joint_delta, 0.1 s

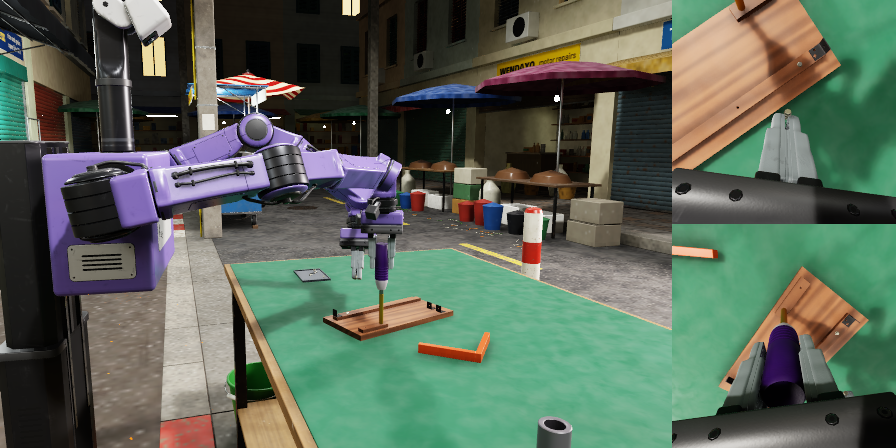R joints 100 -7 72 41 -36 -102 8, 606 35 930, 0 1 -100, -94 35 0, 32. L joints 121 8 6 69 32 -72 79, 586 198 862, -13 -36 -92, -93 36 -1, 2. Torso joints 697. Base. Camera 268 -1093 1203, 20 97 -15, 98 -20 0

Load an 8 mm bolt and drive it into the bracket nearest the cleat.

R504501499504499502501490 L499500500498500499501498 B500500500
